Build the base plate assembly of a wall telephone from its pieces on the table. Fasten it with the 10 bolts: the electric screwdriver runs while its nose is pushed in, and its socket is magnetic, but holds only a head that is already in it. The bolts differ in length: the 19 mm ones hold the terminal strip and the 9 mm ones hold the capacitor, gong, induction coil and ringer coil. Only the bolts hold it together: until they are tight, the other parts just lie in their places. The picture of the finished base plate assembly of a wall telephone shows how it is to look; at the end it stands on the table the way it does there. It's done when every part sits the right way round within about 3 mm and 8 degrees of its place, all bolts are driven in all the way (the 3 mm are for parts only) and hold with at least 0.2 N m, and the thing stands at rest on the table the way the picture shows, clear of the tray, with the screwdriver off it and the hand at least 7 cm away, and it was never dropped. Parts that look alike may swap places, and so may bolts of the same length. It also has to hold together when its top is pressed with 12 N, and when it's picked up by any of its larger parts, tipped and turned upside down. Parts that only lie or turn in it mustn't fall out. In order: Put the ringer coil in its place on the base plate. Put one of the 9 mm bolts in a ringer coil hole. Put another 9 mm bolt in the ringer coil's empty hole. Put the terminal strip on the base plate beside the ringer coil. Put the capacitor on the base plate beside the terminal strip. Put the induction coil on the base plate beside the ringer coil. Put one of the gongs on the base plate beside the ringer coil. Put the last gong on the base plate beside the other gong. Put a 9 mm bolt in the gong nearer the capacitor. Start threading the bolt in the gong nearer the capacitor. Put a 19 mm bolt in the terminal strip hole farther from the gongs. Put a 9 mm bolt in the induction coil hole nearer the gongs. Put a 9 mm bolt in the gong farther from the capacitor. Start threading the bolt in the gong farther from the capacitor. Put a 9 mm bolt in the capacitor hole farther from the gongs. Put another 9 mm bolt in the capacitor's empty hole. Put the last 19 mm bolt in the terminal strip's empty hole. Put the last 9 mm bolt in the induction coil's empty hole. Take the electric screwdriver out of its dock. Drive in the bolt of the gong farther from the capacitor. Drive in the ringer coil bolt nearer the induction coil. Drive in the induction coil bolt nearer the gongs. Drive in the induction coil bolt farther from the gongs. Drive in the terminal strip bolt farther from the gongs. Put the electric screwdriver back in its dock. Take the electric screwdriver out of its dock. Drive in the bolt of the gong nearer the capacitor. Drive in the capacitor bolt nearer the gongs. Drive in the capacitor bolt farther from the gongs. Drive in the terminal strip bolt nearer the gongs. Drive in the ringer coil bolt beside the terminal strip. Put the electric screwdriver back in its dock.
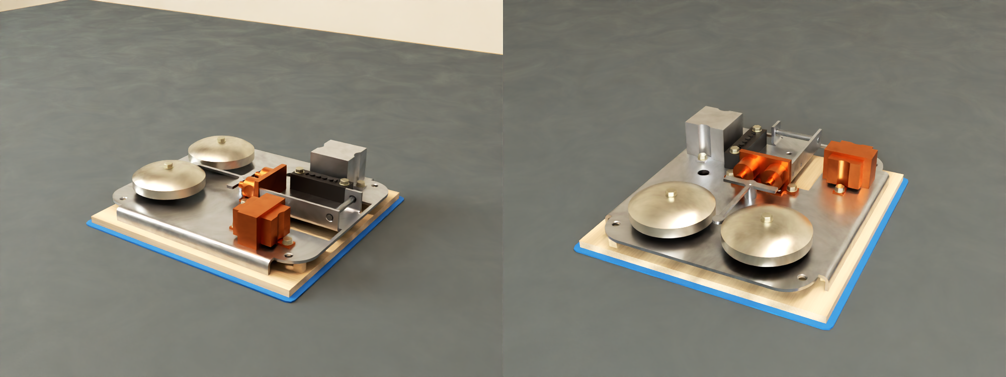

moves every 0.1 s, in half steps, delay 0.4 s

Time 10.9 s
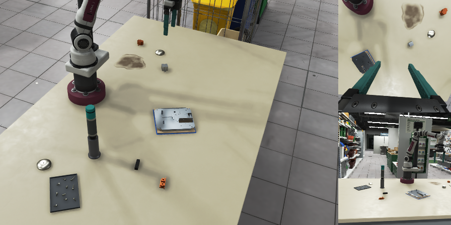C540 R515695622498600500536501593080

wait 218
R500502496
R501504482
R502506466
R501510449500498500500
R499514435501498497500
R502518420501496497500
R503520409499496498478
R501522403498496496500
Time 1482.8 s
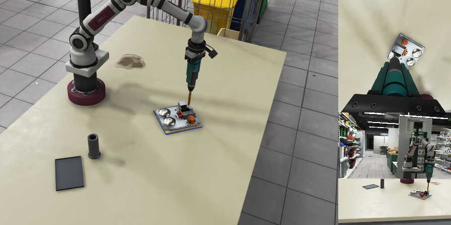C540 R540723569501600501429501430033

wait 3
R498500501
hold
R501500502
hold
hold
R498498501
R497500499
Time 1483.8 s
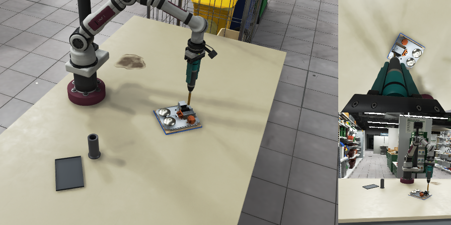C540 R540723569502600501429501430033

hold
hold
R502498499
hold
hold
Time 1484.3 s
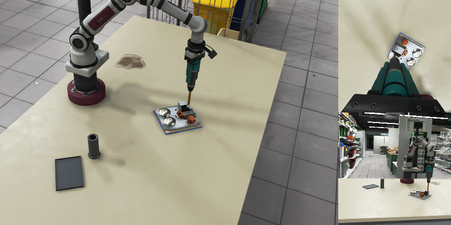C540 R540723569502600500429501430033

hold
hold
hold
hold
hold
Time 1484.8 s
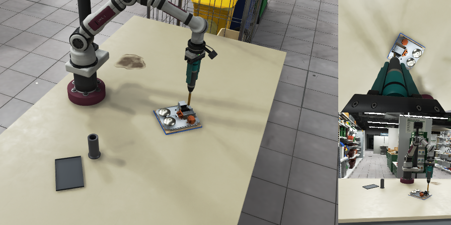C540 R540724569501600501429501430033

hold
hold
hold
hold
hold
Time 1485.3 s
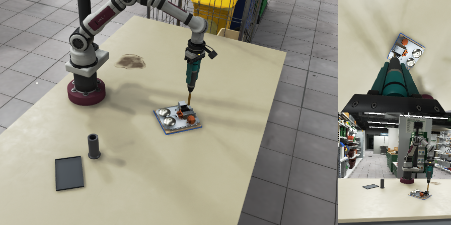C540 R540724569501600501429501430033

hold
hold
hold
hold
hold
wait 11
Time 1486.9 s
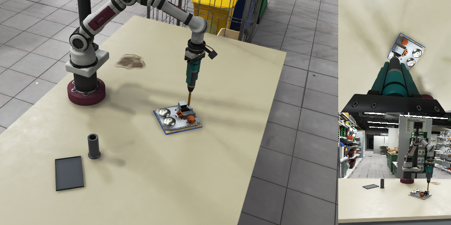C540 R540724569501600501429501430033

hold
hold
hold
hold
hold
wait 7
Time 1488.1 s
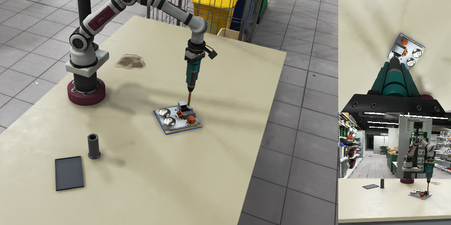C540 R540724569501600501429501430033

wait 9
R498500501
R498504501
R500504500
R500504500
R500504500
R500502500
R500502500
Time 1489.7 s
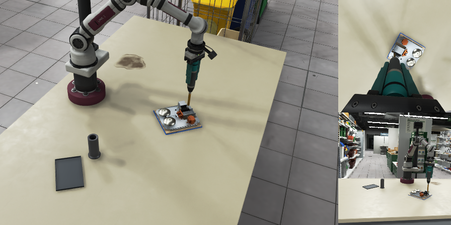C540 R540724569502600500429501430033

hold
R500500500
R501500502
R499500503
hold
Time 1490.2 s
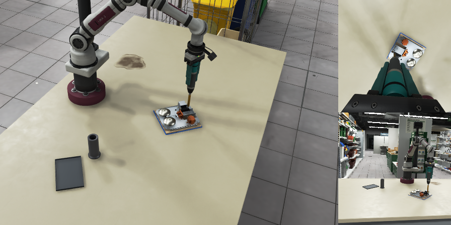C540 R540726569502600501429501430033

hold
R500500500
hold
hold
hold
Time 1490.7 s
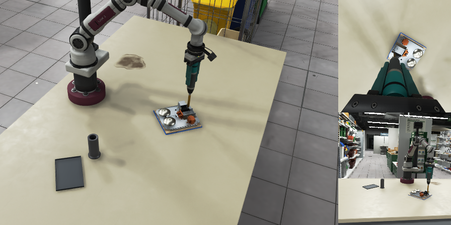C540 R540726569502600500429501430033

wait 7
R501502497
hold
R500504500
R500504500
R500504500
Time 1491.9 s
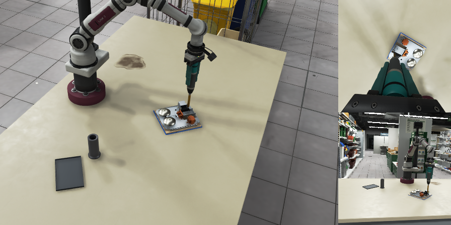C540 R540726569502600500429501430033

hold
R500506500
hold
R499506498
hold
hold
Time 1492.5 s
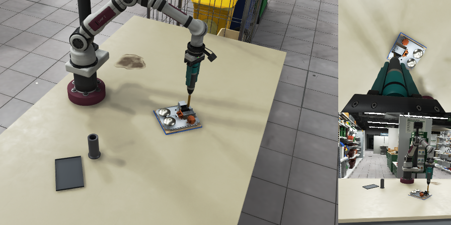C540 R540727569501600501429501430033

R500506500
hold
R500506500
hold
hold
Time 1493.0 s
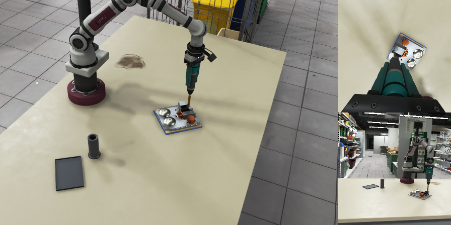C540 R540727569502600501429502430033

R500506500
hold
hold
hold
hold
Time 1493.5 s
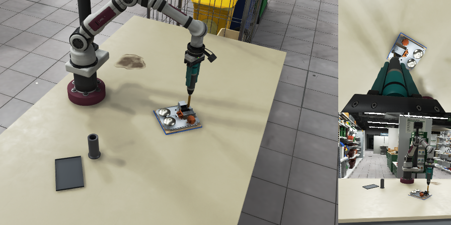C540 R540727569502600501429501430033

hold
R500506500
hold
hold
hold
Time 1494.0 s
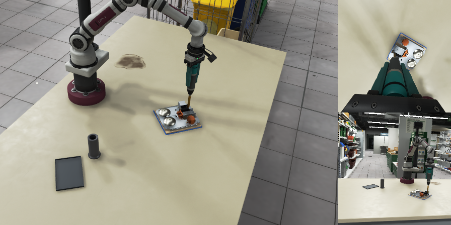C540 R540727569502600500429501430033

R499506503
hold
hold
R500506500
hold
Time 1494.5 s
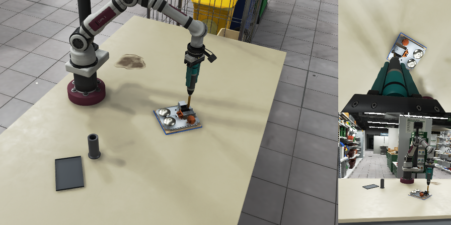C540 R540728569501600500429501430033

hold
R498504501
hold
R498506501
hold
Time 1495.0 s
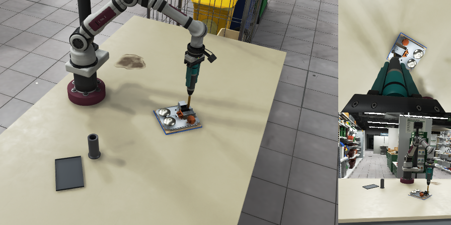C540 R540728569502600500429501430033

hold
hold
R500506500
hold
hold
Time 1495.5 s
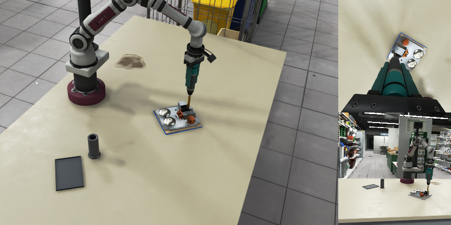C540 R540728569502600500429501430033

hold
R500506500
hold
R498506501
hold
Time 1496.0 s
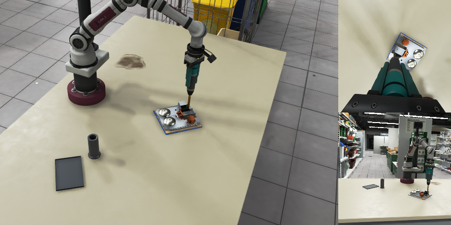C540 R540728569502600500429501430033

R500506500
hold
hold
hold
hold
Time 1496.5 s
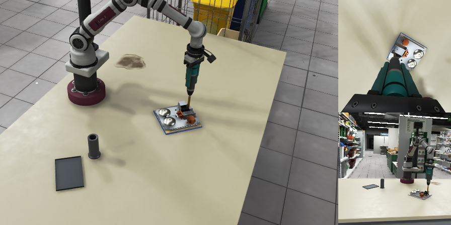C540 R540728569502600500429501430033

hold
hold
hold
hold
hold
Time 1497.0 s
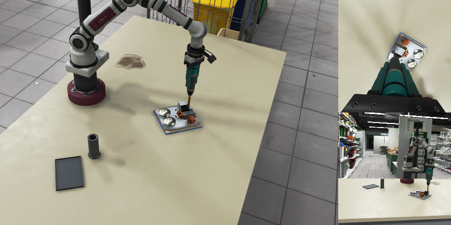C540 R540729569502600500429501430033

hold
hold
hold
hold
hold
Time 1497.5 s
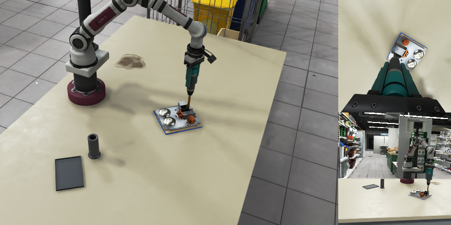C540 R540729569502600500429501430033

hold
hold
hold
hold
hold
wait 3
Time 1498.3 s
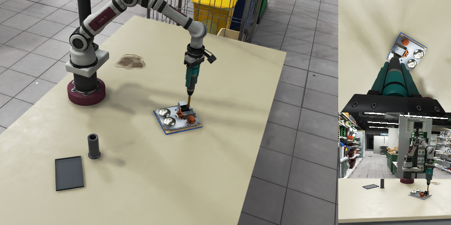C540 R540729569502600500429501430033

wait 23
R500504500
R500502500
R498500501
R498500501
R500500500
R500498500
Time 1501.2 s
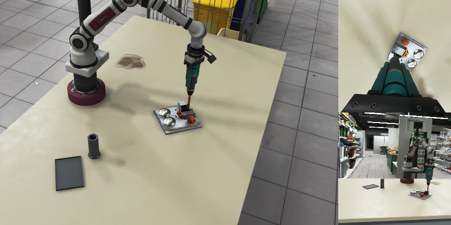C540 R540729569502600500429501430033

R500498500
R501496502
hold
R498494501
hold
